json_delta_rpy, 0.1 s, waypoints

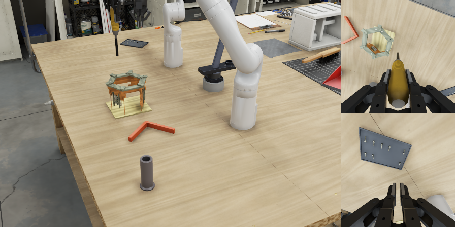R 112 -667 136, 17 25 -95, -86 51 -1, 8. L 427 -107 372, 0 -1 -100, 29 -96 1, 30. Camera 864 1395 827, -36 -78 -51, -91 42 0

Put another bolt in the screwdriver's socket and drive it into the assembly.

{"right": {"position": {"x": 4.3, "y": -37.7, "z": -50.0}, "rotation": {"roll": -1.7, "pitch": 2.0, "yaw": -13.2}, "grip": 0.11}, "left": {"position": {"x": -0.1, "y": 0.7, "z": 1.1}, "rotation": {"roll": -0.3, "pitch": 0.7, "yaw": 0.0}, "grip": 0.00}}
